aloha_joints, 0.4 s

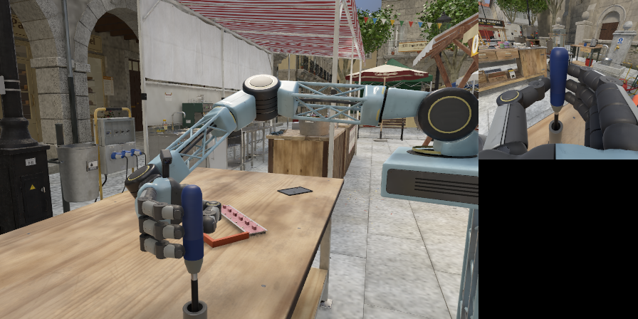R joints -8 82 60 82 25 68 -30, 391 648 993, -86 51 0, 51 86 -1, 25, tips 0 -25 176, 30 23 178, 0 23 177, -30 23 177. Torso joints 515. Base. Camera 82 1012 1177, 51 -84 -16, -86 -52 0
[-0.131, 1.432, 1.050, 1.440, 0.444, 1.191, -0.522, 0.16, 0.000, -0.025, 0.176, 0.030, 0.023, 0.178, 0.000, 0.023, 0.177, -0.030, 0.023, 0.177, 0.515, 0.000, 0.000, 0.000]

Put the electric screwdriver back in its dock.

[-0.153, 1.506, 1.013, 1.389, 0.414, 1.202, -0.566, 0.07, 0.000, -0.001, 0.166, 0.030, 0.010, 0.174, 0.000, 0.009, 0.173, -0.030, 0.010, 0.173, 0.516, 0.000, 0.000, 0.000]
